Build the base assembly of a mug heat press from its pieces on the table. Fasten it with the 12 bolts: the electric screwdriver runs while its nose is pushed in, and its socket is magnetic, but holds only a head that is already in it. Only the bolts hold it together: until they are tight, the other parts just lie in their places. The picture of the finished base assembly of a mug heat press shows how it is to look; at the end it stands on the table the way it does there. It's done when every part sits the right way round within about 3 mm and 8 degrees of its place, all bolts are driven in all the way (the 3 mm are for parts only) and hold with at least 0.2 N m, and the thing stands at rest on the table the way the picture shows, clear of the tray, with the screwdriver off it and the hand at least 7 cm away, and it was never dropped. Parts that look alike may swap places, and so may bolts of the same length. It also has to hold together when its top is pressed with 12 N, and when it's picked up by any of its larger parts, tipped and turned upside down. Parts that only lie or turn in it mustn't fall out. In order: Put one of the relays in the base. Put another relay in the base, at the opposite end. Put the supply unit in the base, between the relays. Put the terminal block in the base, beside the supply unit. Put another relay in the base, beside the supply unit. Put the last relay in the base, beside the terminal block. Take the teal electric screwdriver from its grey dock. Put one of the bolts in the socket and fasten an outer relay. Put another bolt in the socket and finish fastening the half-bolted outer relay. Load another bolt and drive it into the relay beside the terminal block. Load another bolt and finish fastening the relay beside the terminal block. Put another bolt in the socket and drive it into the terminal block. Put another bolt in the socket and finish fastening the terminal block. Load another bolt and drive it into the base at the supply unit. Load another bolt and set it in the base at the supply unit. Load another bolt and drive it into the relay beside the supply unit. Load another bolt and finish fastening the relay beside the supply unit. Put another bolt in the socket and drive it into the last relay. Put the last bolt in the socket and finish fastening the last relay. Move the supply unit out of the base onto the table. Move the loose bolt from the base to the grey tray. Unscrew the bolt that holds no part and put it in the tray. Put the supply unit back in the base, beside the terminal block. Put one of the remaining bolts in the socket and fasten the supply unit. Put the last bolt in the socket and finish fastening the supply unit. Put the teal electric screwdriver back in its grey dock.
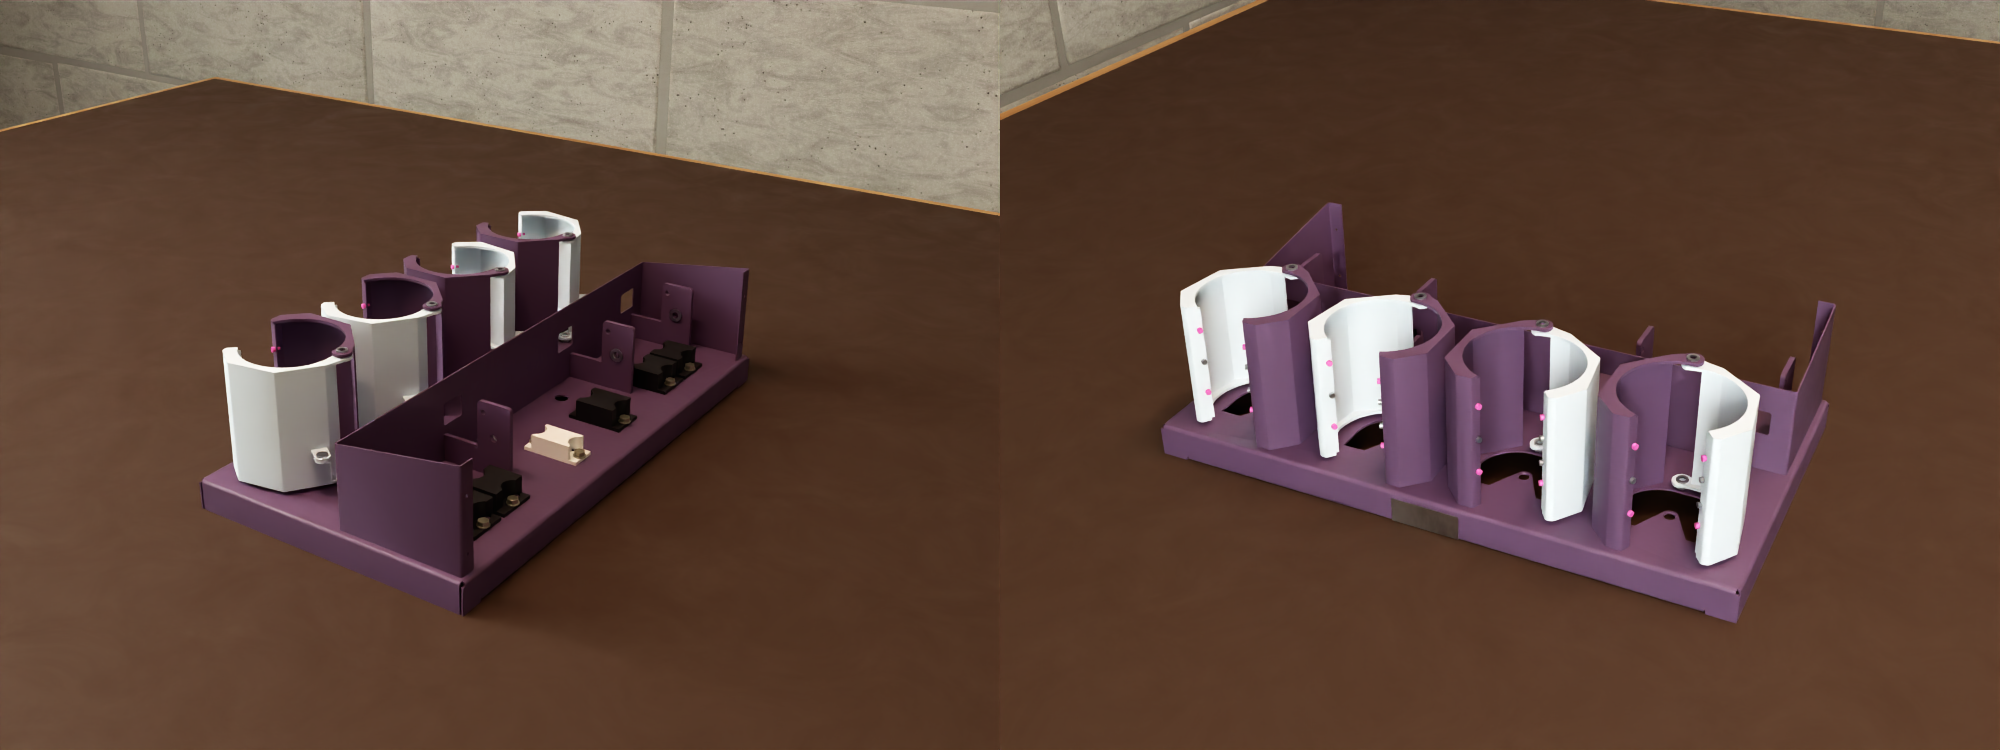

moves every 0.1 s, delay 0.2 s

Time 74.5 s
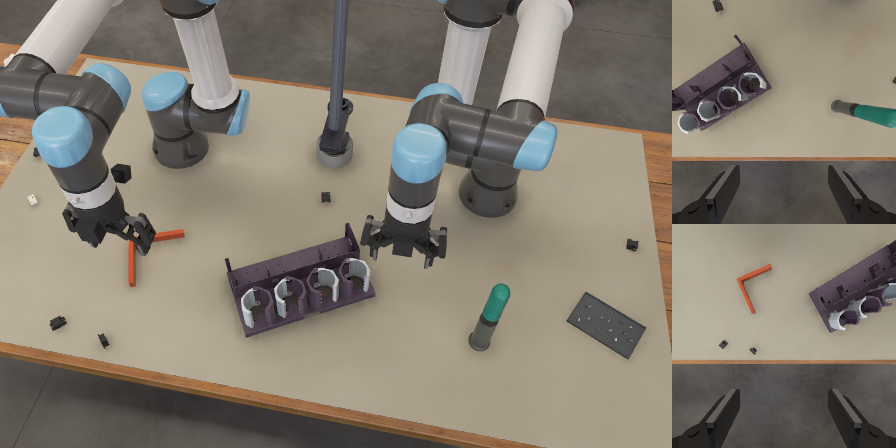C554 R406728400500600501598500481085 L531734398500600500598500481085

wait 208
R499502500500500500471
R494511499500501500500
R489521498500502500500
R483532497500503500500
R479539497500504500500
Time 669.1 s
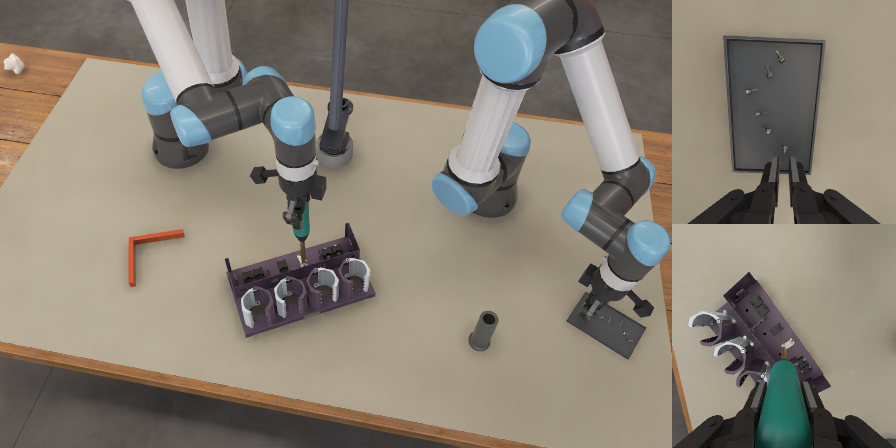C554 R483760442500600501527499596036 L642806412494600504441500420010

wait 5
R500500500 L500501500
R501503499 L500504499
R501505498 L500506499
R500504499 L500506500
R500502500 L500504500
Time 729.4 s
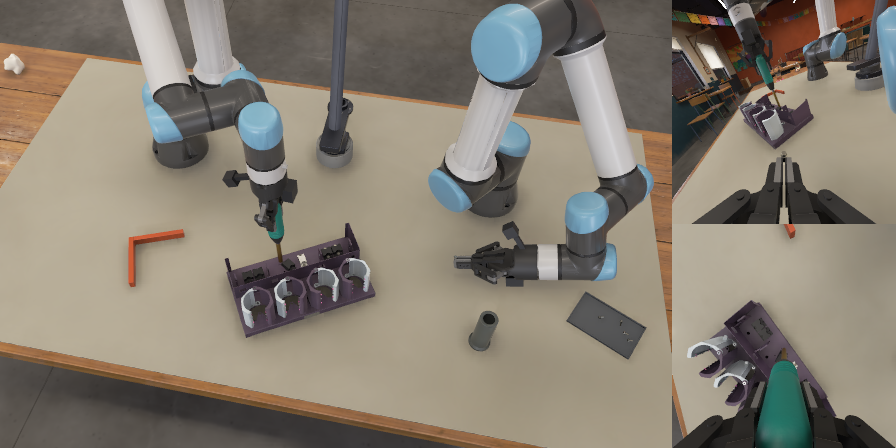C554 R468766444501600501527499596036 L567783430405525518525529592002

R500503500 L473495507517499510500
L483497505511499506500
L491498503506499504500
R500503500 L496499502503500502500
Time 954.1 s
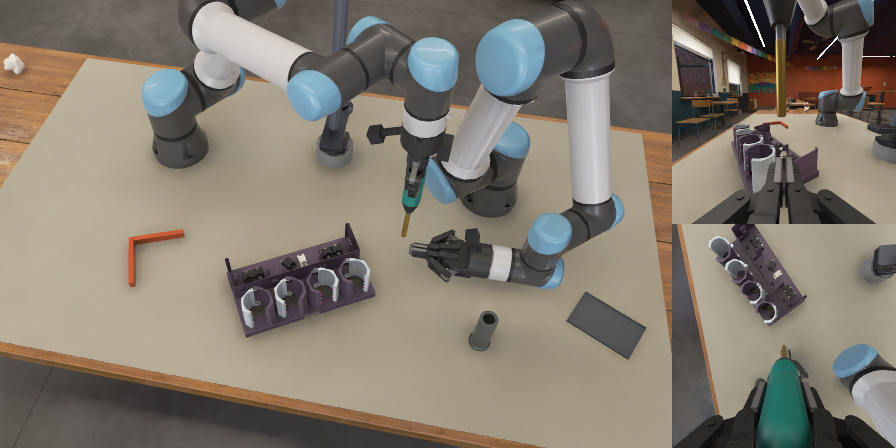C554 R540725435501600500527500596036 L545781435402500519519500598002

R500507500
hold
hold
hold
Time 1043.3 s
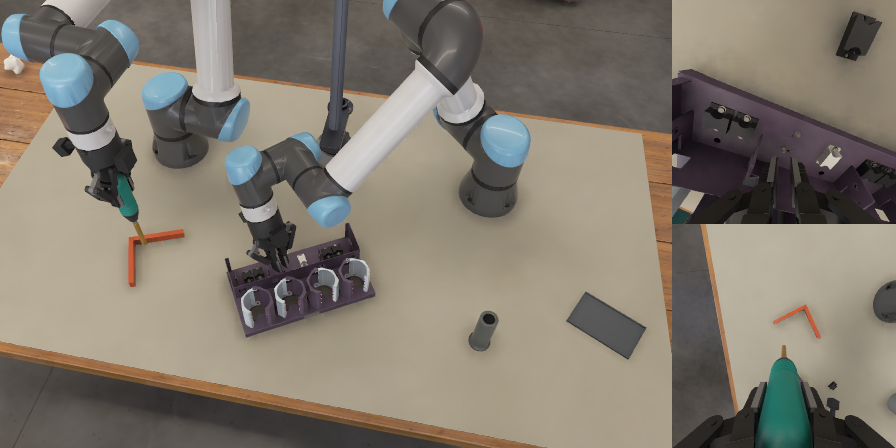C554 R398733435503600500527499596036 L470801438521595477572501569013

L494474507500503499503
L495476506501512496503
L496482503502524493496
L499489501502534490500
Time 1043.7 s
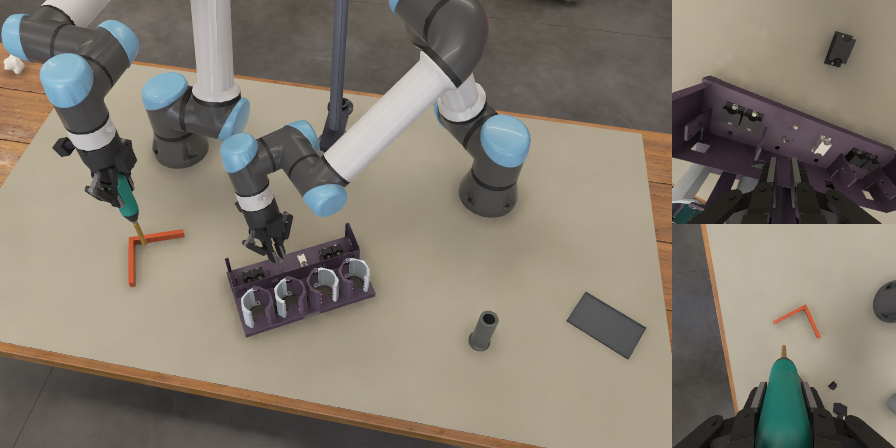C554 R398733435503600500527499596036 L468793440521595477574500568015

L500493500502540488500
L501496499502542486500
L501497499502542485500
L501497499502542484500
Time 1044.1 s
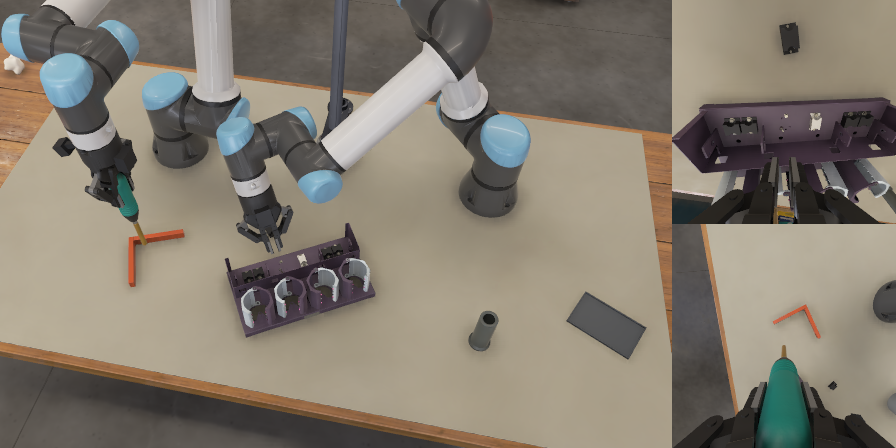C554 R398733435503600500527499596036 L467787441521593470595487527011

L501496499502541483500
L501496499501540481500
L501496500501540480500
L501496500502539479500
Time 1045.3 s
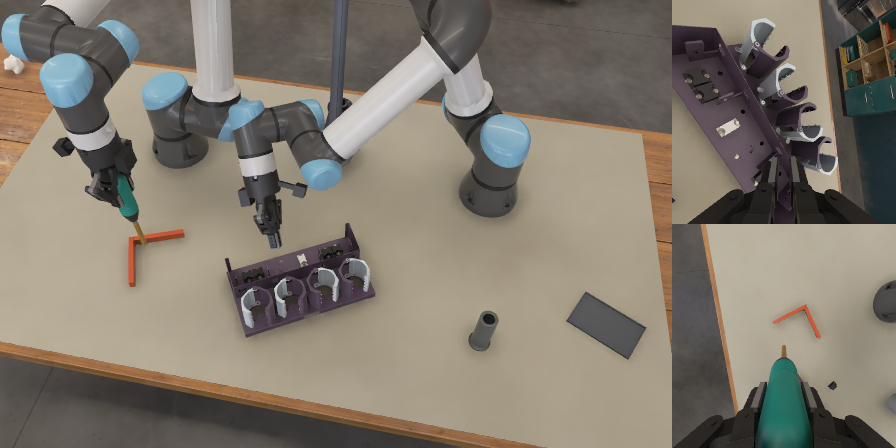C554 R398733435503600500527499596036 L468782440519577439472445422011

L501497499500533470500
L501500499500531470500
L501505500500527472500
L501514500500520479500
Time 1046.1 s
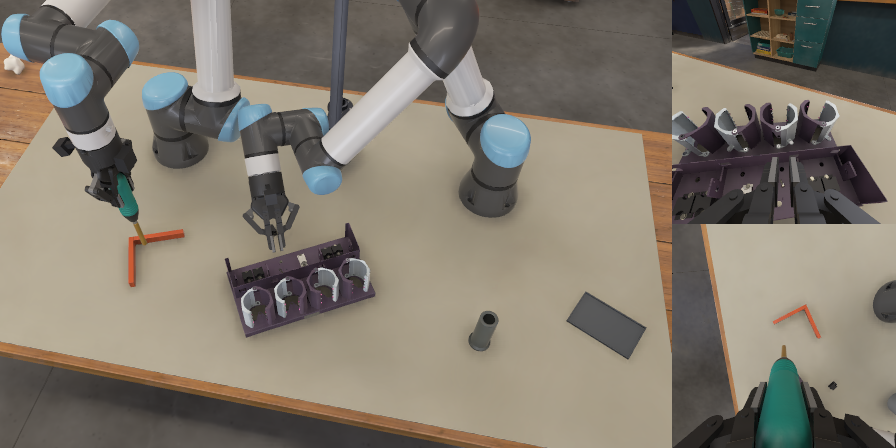C554 R398733435503600500527499596036 L468786440517564425402500478011

L500517500
L499512500
L500511500
L500508500
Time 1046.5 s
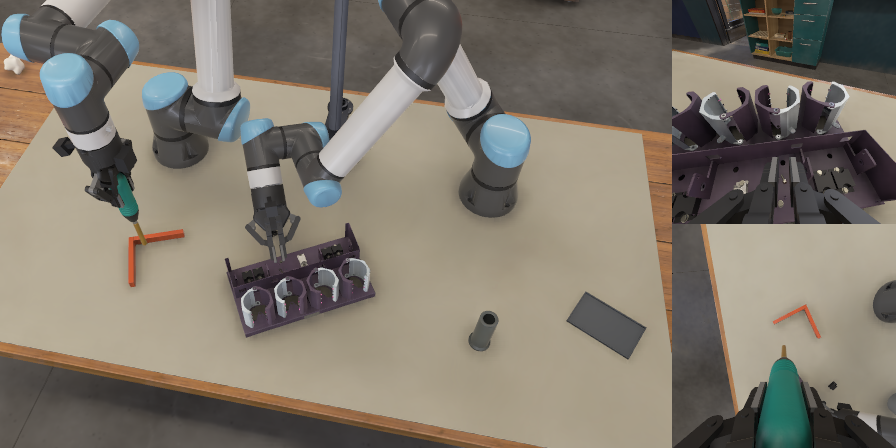C554 R398733435503600500527499596036 L469796440517564425402501479011

hold
hold
hold
hold
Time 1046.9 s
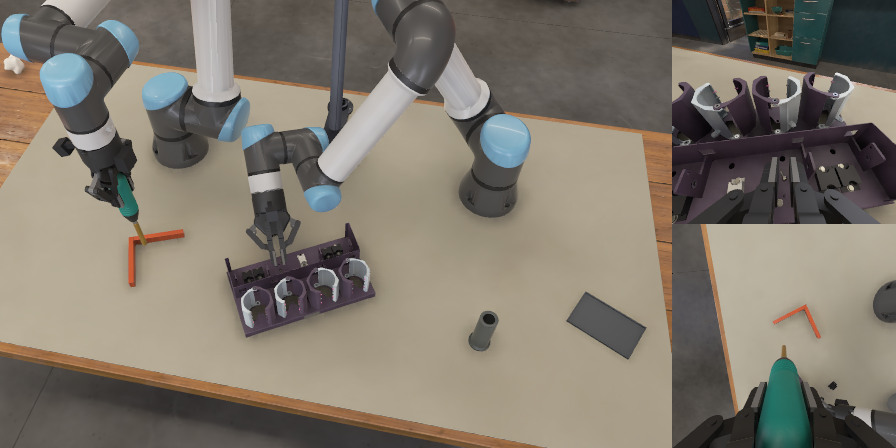C554 R398733435503600500527499596036 L469799440517564425402501479011

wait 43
L500502500501500501500
L499504500
L499505500
L500505500
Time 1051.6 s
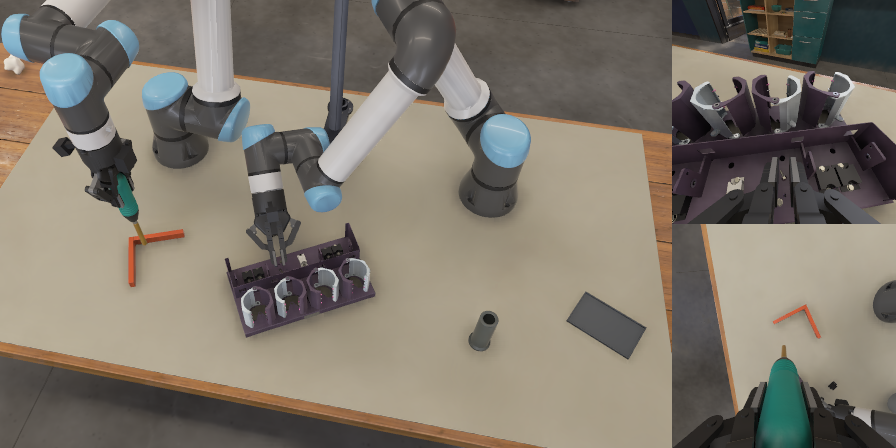C554 R398733435503600500527499596036 L469799440516564425402500479011

L501505500
L501505500
L500505500
L500504500
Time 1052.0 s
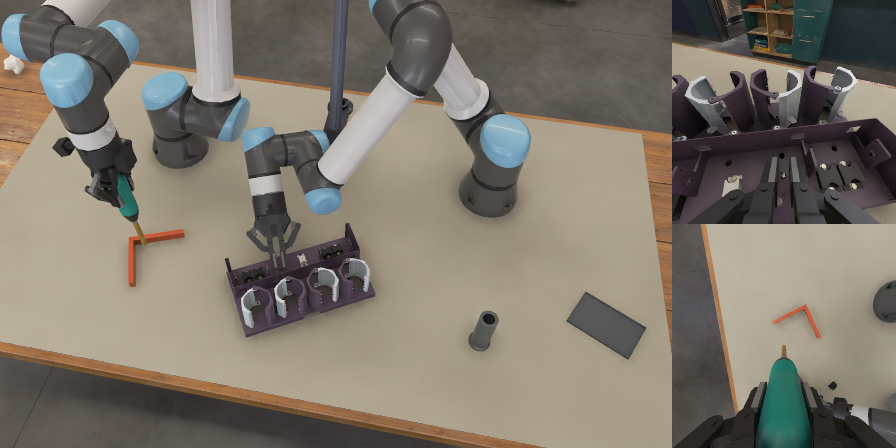C554 R398733435503600500527499596036 L469802440516564425402500479011

L500504500
L500503500
L500502500
L500501500
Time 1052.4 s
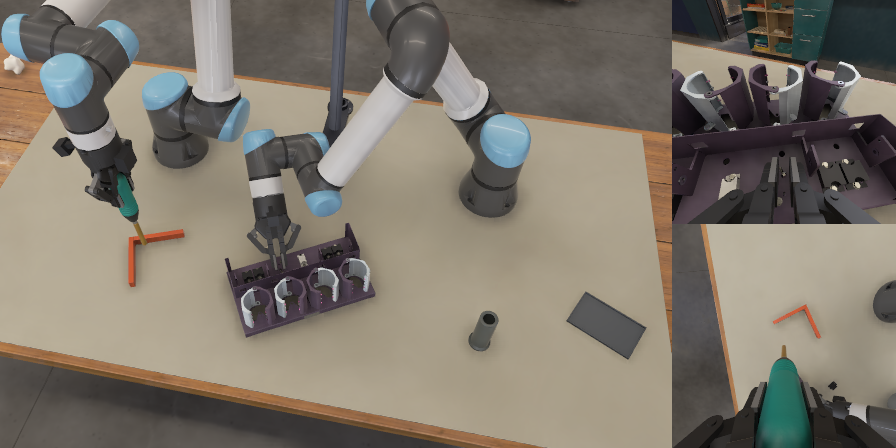C554 R398733435503600500527499596036 L469803440516564425402500479011

hold
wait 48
L500501500
L500502500
L500502500
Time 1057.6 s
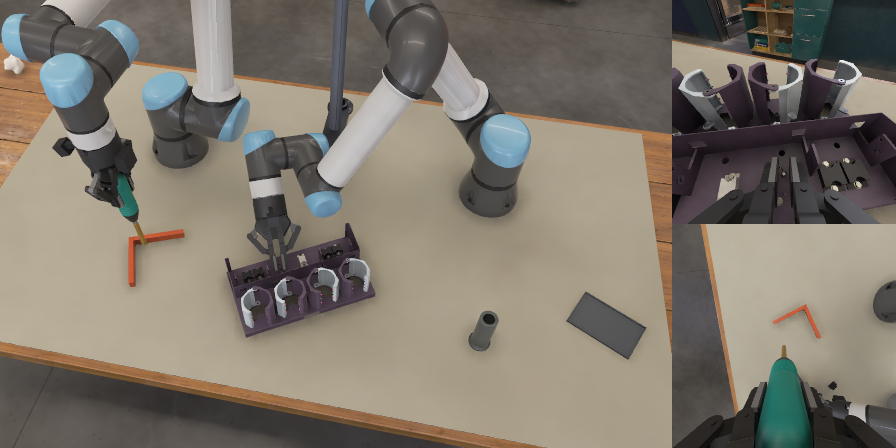C554 R398733435503600500527499596036 L469804440516564425402500479011

L500502500
hold
L500501500
L500501500
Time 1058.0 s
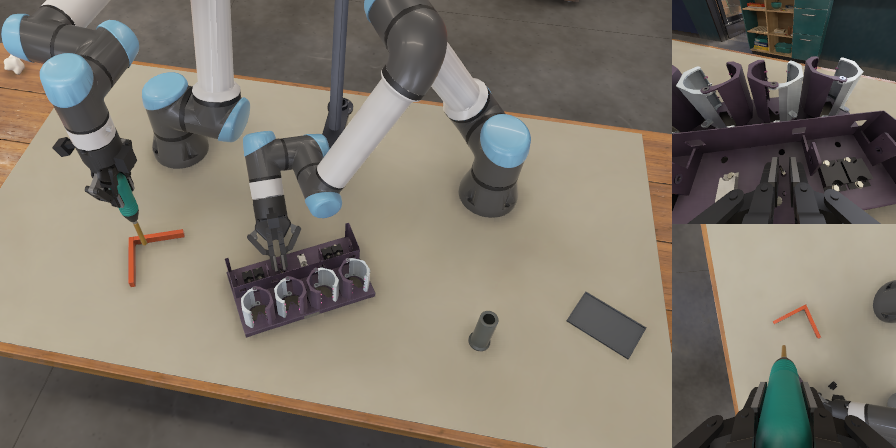C554 R398733435503600500527499596036 L469805440516564425402500479011

hold
hold
L500500500
hold
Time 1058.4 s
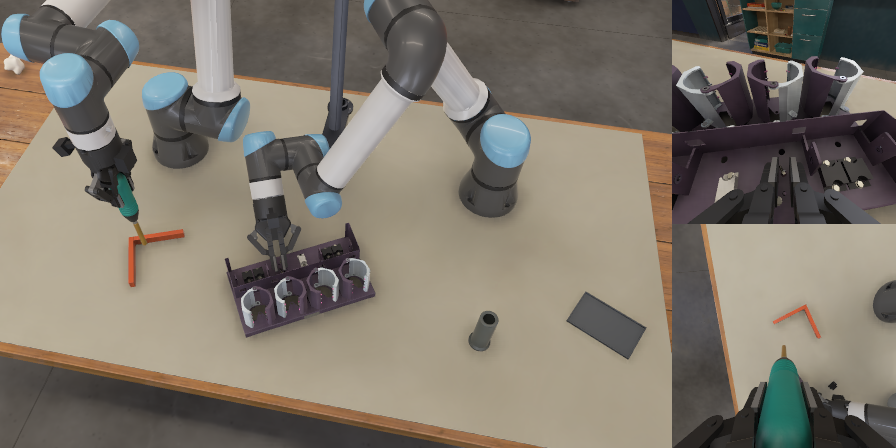C554 R398733435503600500527499596036 L469805440516564425402500479011

hold
hold
hold
hold
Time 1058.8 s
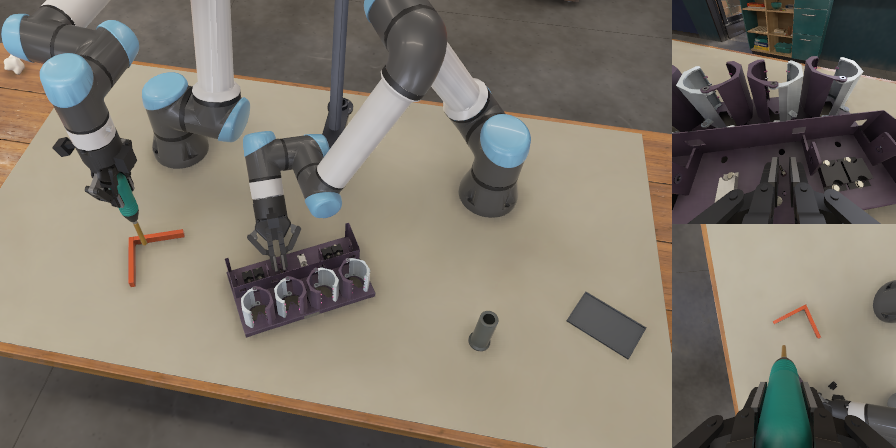C554 R398733435503600500527499596036 L469805440516564425402500479011

hold
hold
hold
hold
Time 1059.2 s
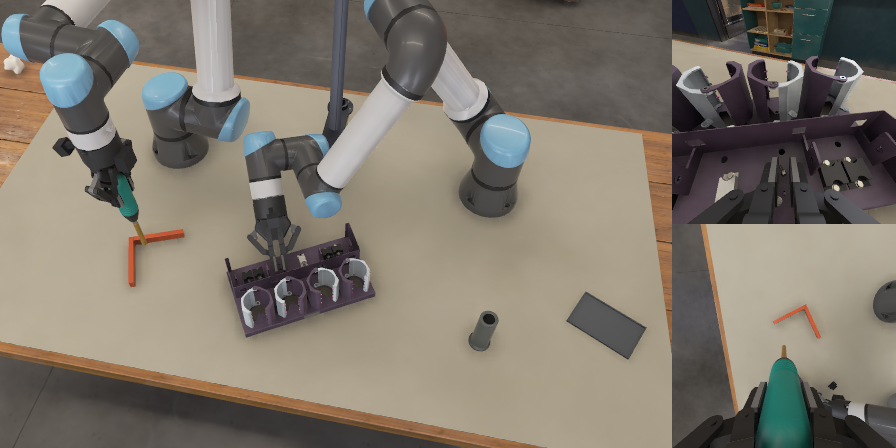C554 R398733435503600500527499596036 L469805440516564425402500479011

hold
hold
hold
hold
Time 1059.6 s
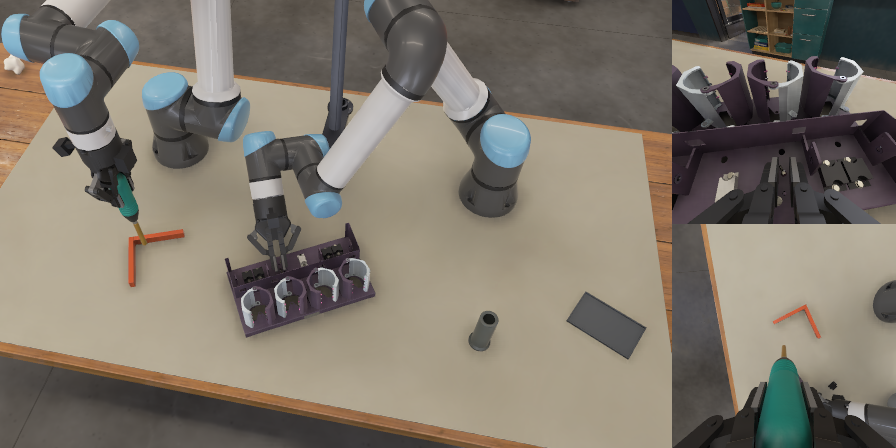C554 R398733435503600500527499596036 L469805440516564425402500479011

hold
hold
hold
hold
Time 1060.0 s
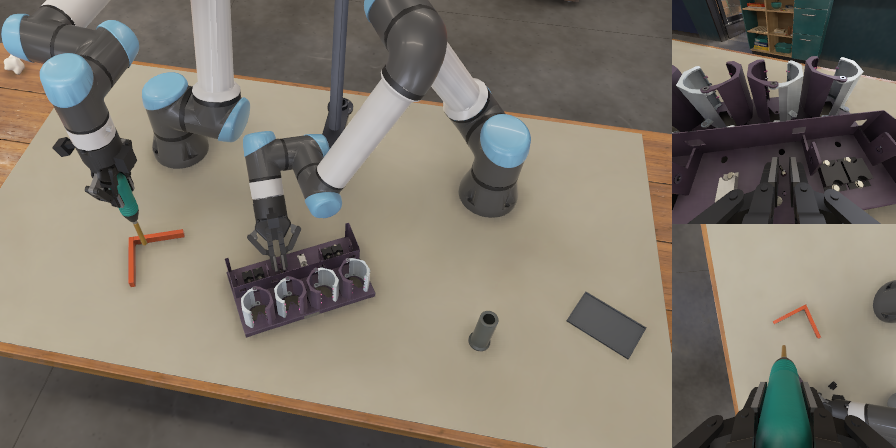C554 R398733435503600500527499596036 L469805440516564425402500479011

hold
hold
hold
hold
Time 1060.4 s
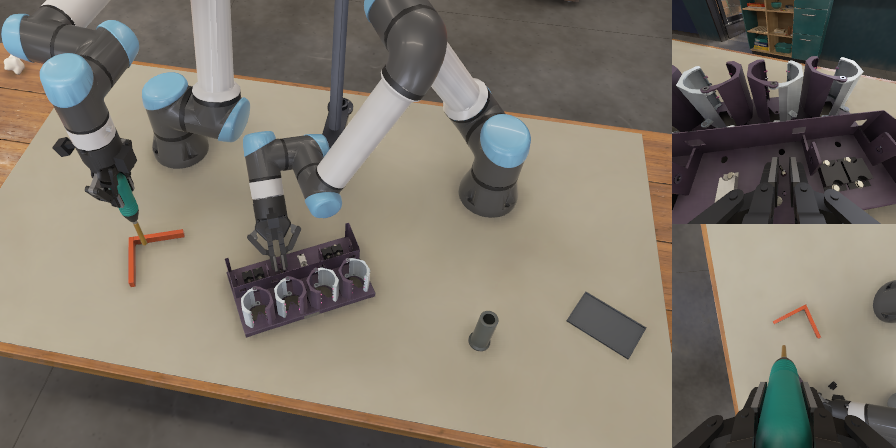C554 R398733435503600500527499596036 L469805440516564425402500479011

hold
hold
hold
hold
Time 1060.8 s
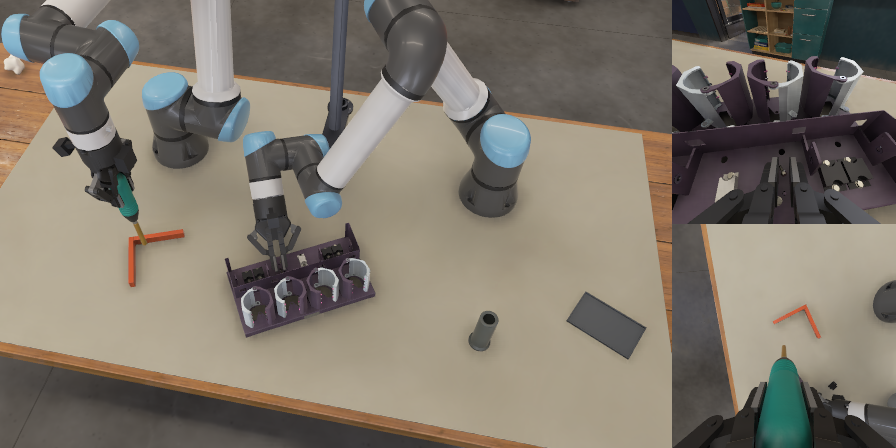C554 R398733435503600500527499596036 L469805440516564425402500479011

hold
hold
hold
hold
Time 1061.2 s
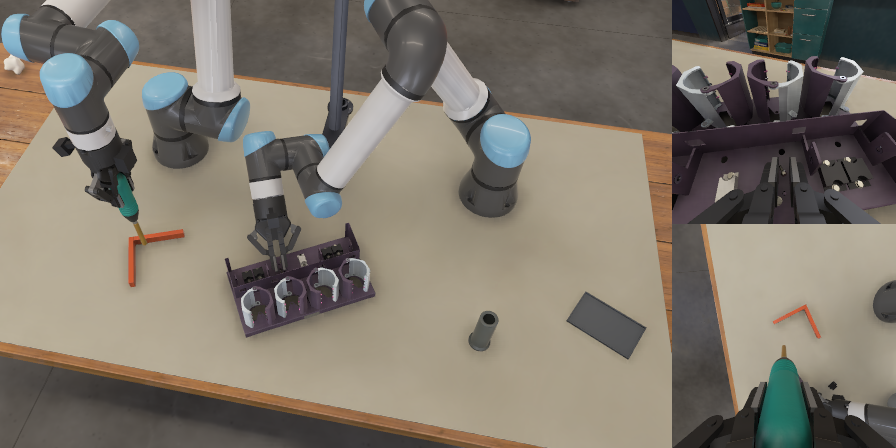C554 R398733435503600500527499596036 L469805440516564425402500479011

hold
hold
hold
hold
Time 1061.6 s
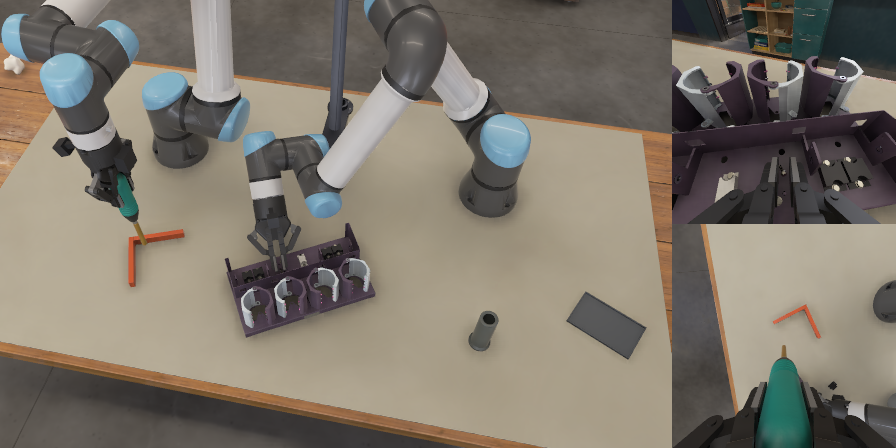C554 R398733435503600500527499596036 L469805440516564425402500479011

hold
hold
hold
hold
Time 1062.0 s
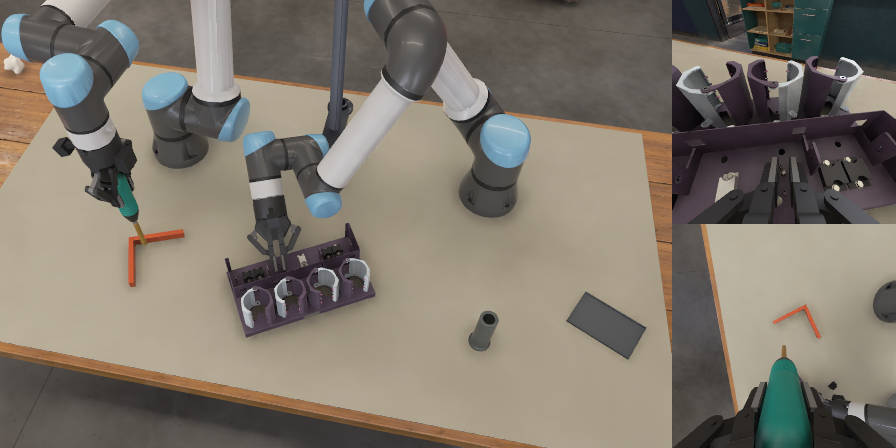C554 R398733435503600500527499596036 L469805440516564425402500479011

hold
hold
hold
hold
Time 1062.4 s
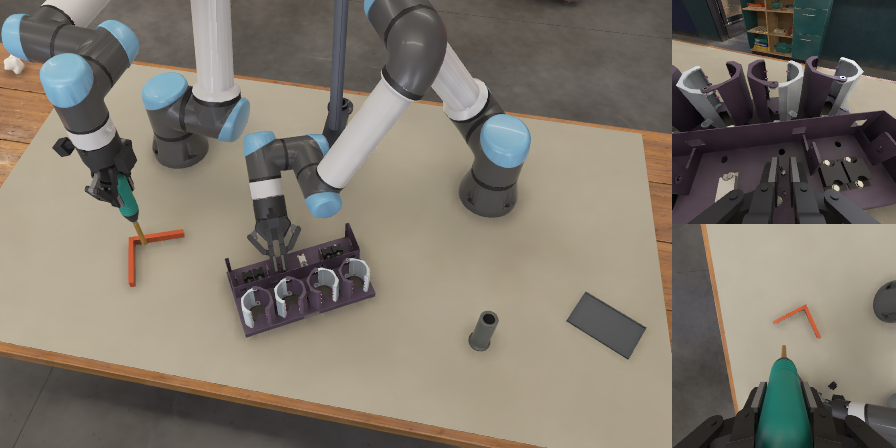C554 R398733435503600500527499596036 L469805440516564425402500479011

hold
hold
hold
hold
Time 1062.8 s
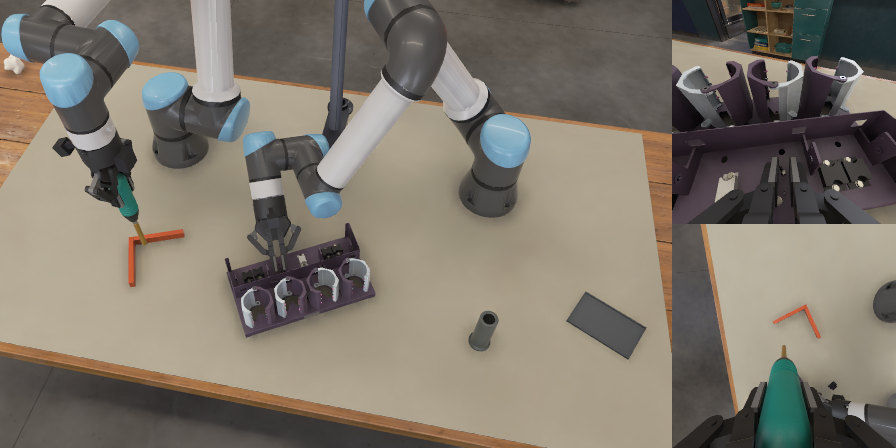C554 R398733435503600500527499596036 L469805440516564425402500479011

hold
hold
L500499500
L500498500
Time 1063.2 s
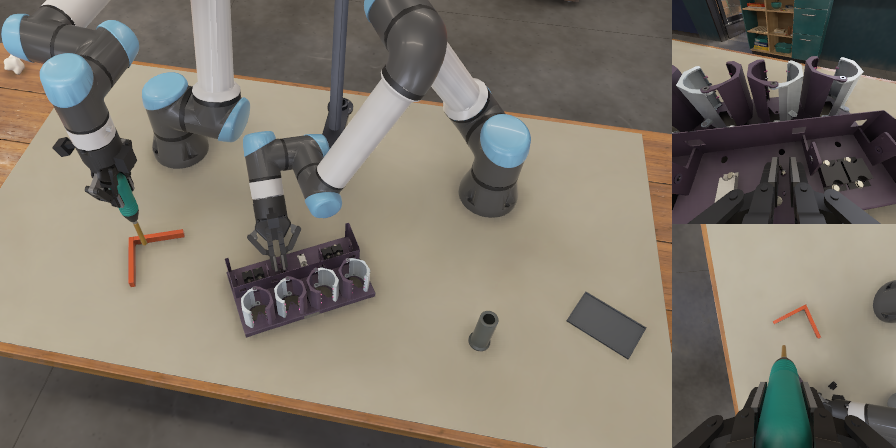C554 R398733435503600500527499596036 L469805440516564425402500479011

hold
hold
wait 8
L500500500500500500503
L500500500500500500503
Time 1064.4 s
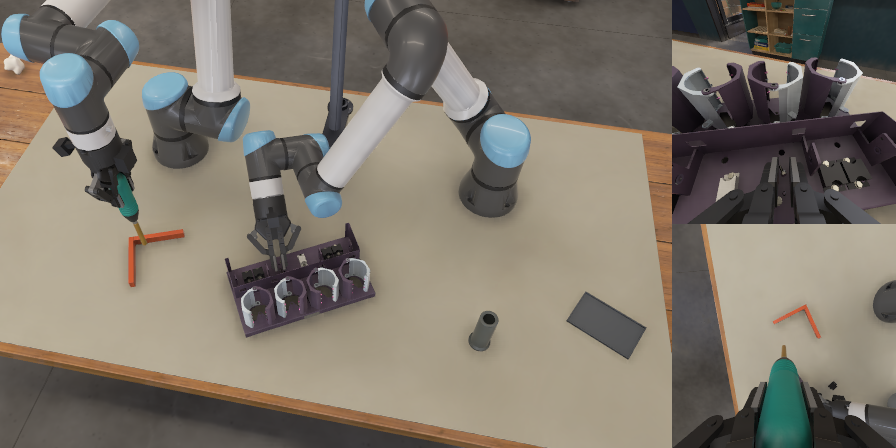C554 R398733435503600500527499596036 L469804440516564425402500479011

L500500500500500500495
hold
hold
hold
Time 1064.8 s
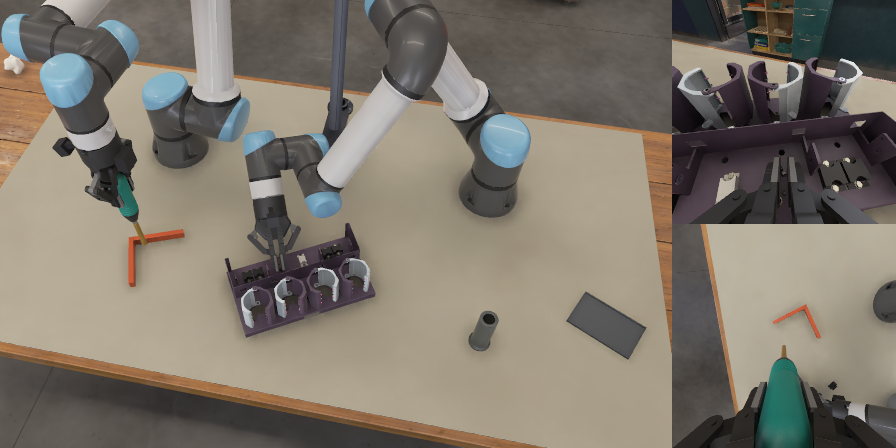C554 R398733435503600500527499596036 L469804440516564425402500479007

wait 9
L500501500
hold
L500501500
hold
hold
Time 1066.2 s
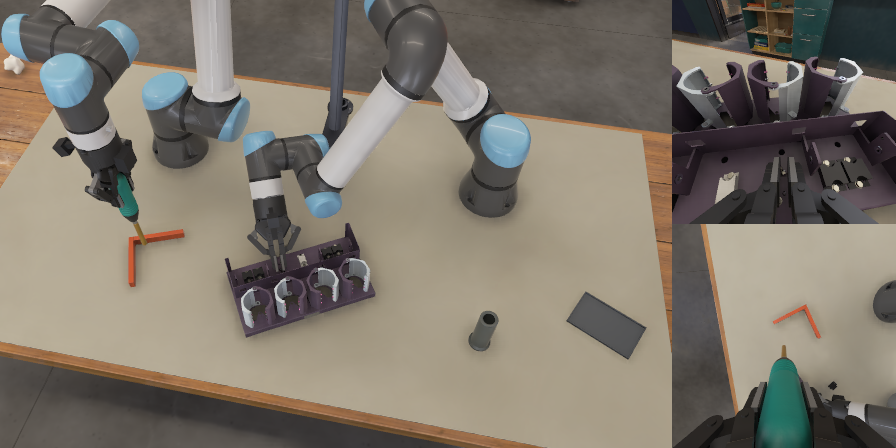C554 R398733435503600500527499596036 L469805440516564425402500479007

hold
hold
hold
hold
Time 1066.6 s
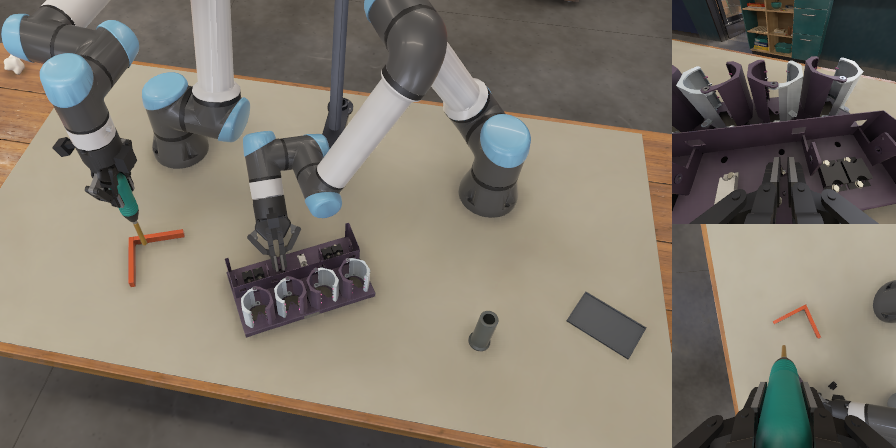C554 R398733435503600500527499596036 L469805440516564425402500479007

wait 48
L500501500
hold
hold
hold
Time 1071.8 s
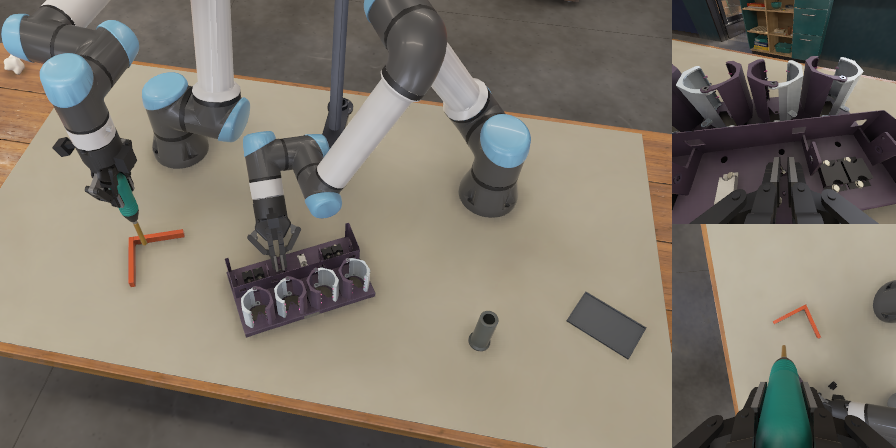C554 R398733435503600500527499596036 L469805440516564425402500479007

hold
hold
hold
hold
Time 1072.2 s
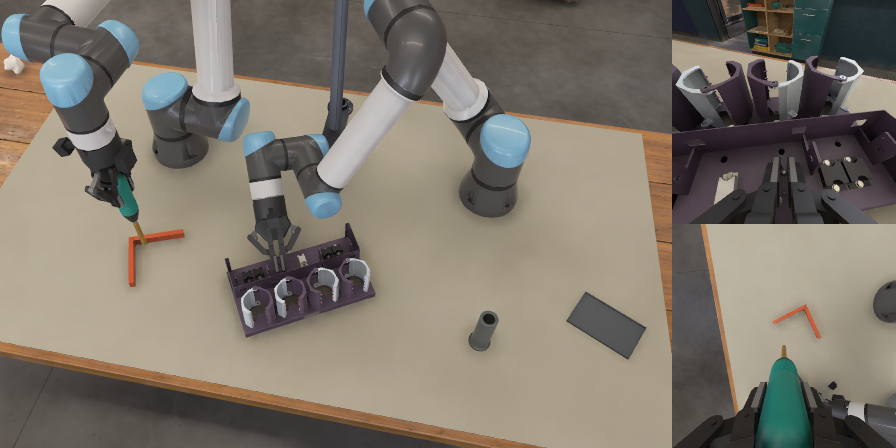C554 R398733435503600500527499596036 L469805440516564425402500479007

hold
hold
hold
hold
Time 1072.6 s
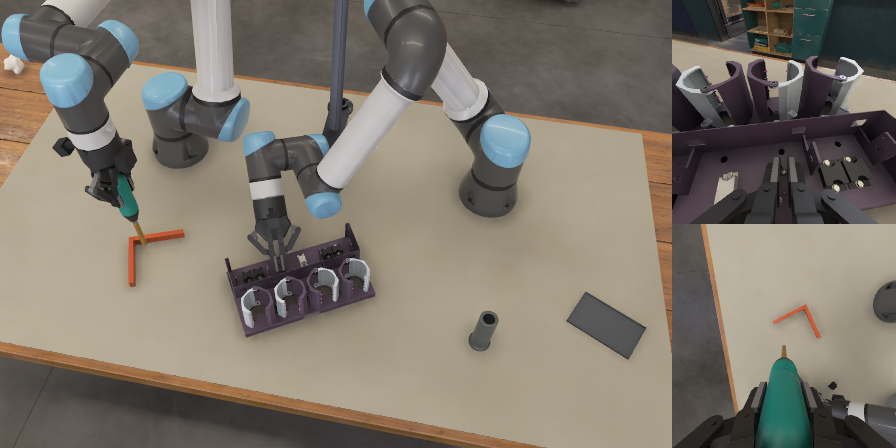C554 R398733435503600500527499596036 L469805440516564425402500479007

hold
hold
hold
hold
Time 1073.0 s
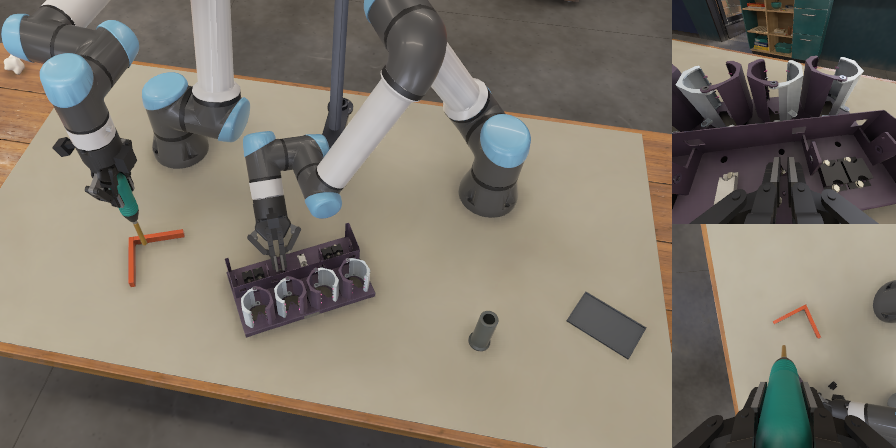C554 R398733435503600500527499596036 L469805440516564425402500479007

hold
hold
hold
hold
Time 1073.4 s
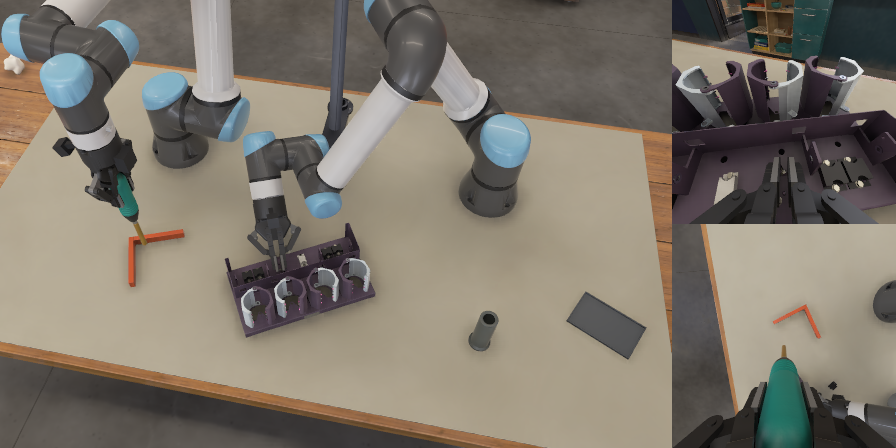C554 R398733435503600500527499596036 L469805440516564425402500479007

hold
hold
hold
hold
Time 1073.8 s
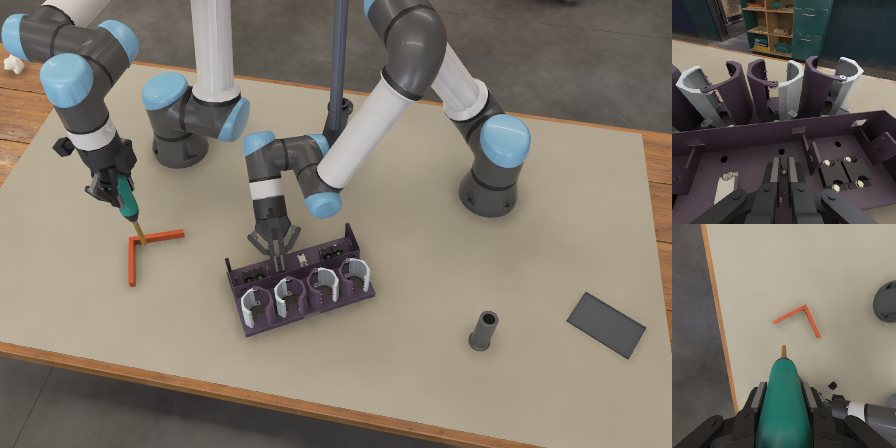C554 R398733435503600500527499596036 L469805440516564425402500479007

hold
hold
hold
hold
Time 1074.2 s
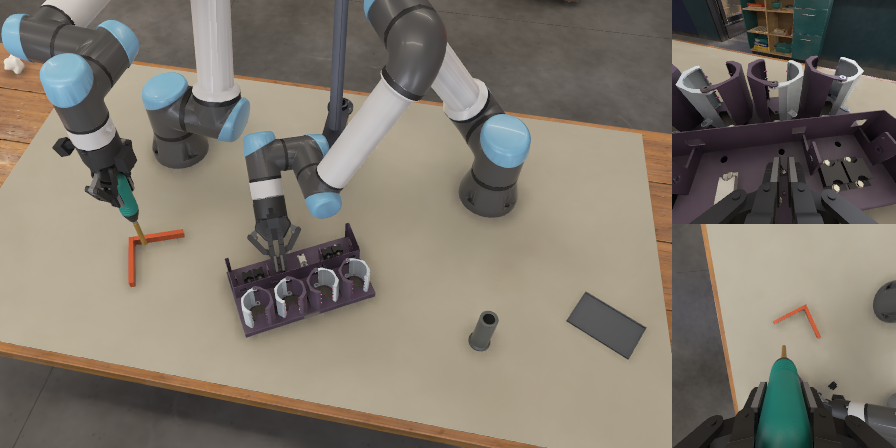C554 R398733435503600500527499596036 L469805440516564425402500479007

hold
hold
hold
hold
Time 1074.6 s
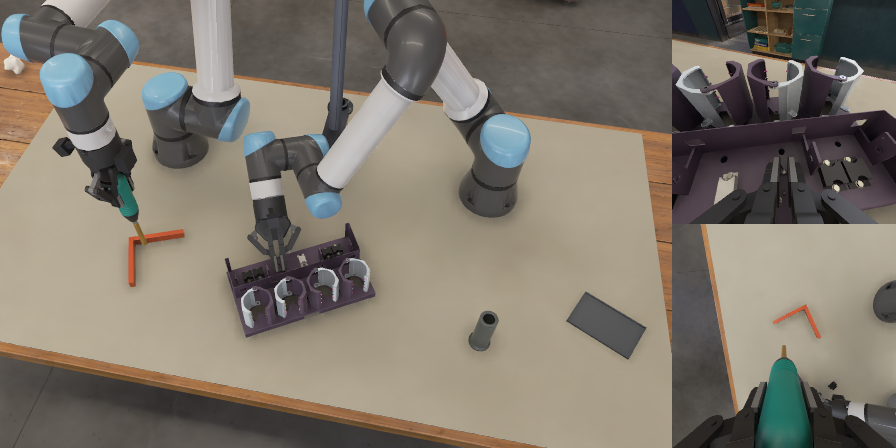C554 R398733435503600500527499596036 L469805440516564425402500479007

hold
hold
hold
hold
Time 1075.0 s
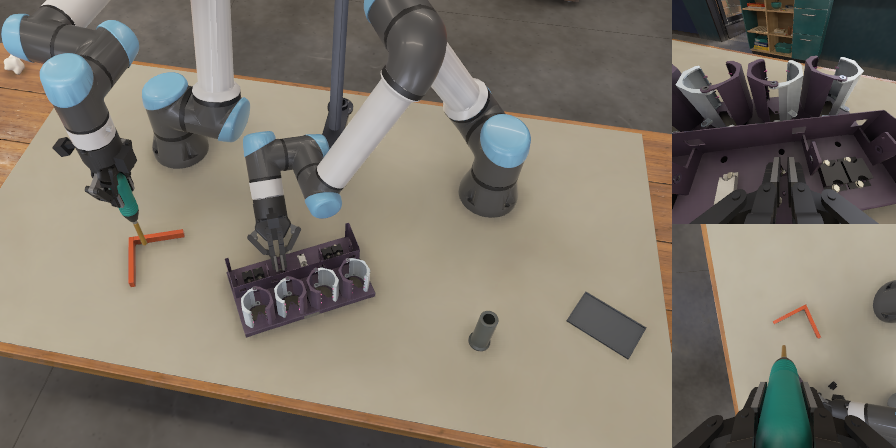C554 R398733435503600500527499596036 L469805440516564425402500479007

hold
hold
hold
hold
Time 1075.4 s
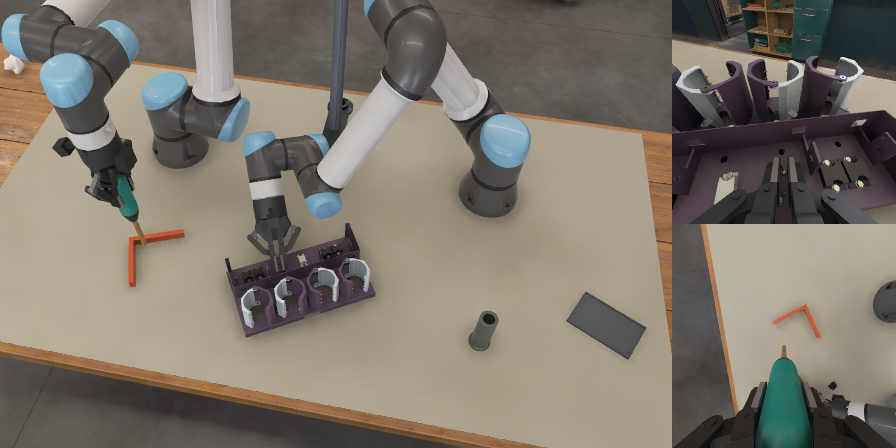C554 R398733435503600500527499596036 L469805440516564425402500479007

hold
hold
hold
hold
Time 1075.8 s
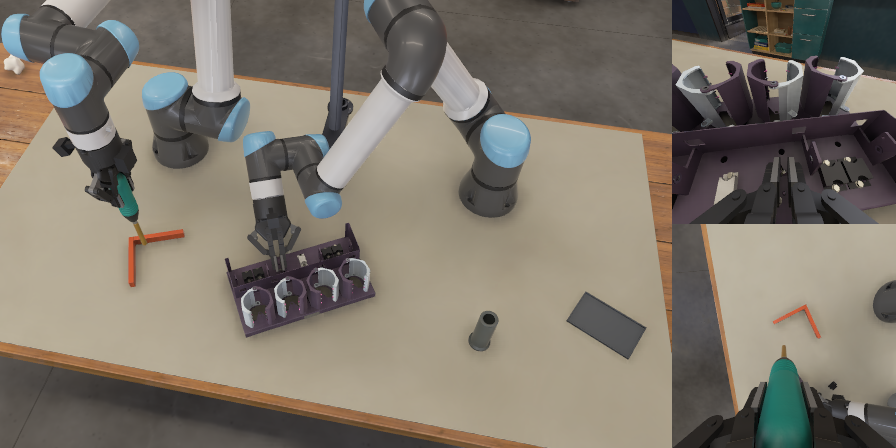C554 R398733435503600500527499596036 L469805440516564425402500479007

hold
hold
hold
hold
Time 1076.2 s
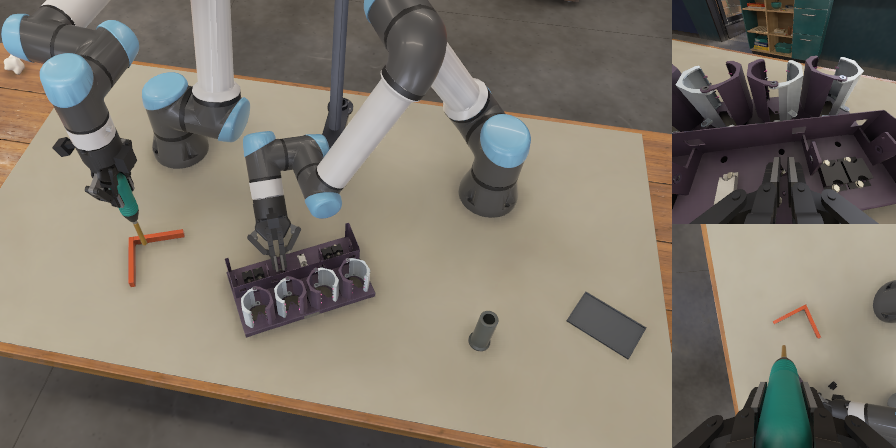C554 R398733435503600500527499596036 L469805440516564425402500479007

hold
hold
hold
L500500499
